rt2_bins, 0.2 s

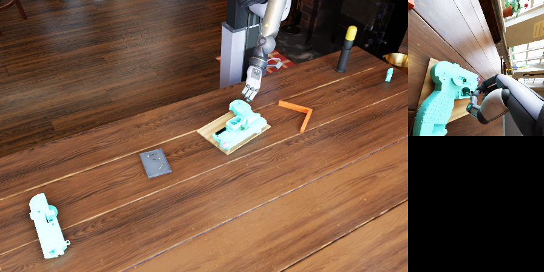R 482 -437 105, -22 -30 -93, 82 -57 -1, 0, tips 16 34 90, 16 45 91, 5 38 53, -8 37 47. Base. Camera 1331 -1115 884, -64 38 -67, 50 86 1

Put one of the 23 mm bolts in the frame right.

0 130 130 129 119 137 118 255 128 128 128 128 128 128 128 128 128 128 128 128 128 128 128
